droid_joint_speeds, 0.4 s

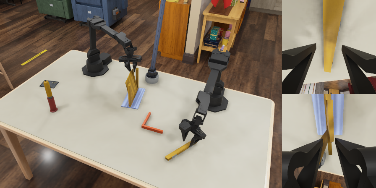R joints 70 7 91 6 74 -123, 185 -68 933, -5 15 -99, 20 -97 -16, 22. L joints 1 17 107 15 39 -39, 513 429 799, 30 -17 -94, 49 87 0, 46. Camera 1441 582 1843, -71 -33 -62, -43 90 0

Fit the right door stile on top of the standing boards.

[0.00, 0.00, 0.00, 0.00, 0.00, 0.00, 0.67, -0.01, 0.11, 0.03, 0.06, -0.12, -0.08, 0.31]
